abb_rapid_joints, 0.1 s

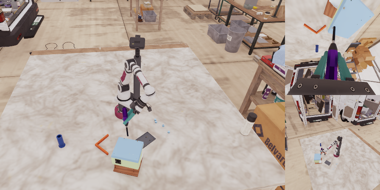R joints -62 20 85 -73 98 89, 329 275 341, 57 -36 -74, 68 71 18, 30. Camera 1042 869 1292, -65 -43 -63, -57 82 3
MoveAbsJ [-62.4,19.7,85.1,-73.0,98.4,89.1], vmax, fine, tool0;
g_MoveTo 30.2;

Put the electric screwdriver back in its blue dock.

MoveAbsJ [-56.4,22.9,79.5,-74.7,105.9,76.2], vmax, fine, tool0;
g_MoveTo 0.0;
